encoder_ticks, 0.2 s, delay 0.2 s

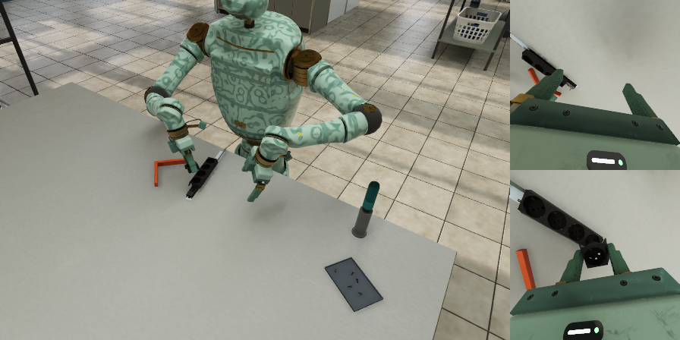R joints 65 9 -57 90 99 -116 -48, 495 32 95, -1 31 -95, 47 84 28, 45. L joints 82 68 -78 111 119 -81 19, 475 263 121, 8 -39 -92, 70 68 -23, 110. Torso joints 257. Base. Camera 1176 735 866, -65 -42 -63, -56 83 3
2792,2156,1394,3078,3179,726,1499,45,2979,2816,1158,3312,3399,1129,2264,110,257,0,0,2048

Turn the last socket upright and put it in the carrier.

2867,2003,1337,2826,3144,624,1090,35,2963,2871,1183,3225,3378,1045,1960,110,256,0,0,2048
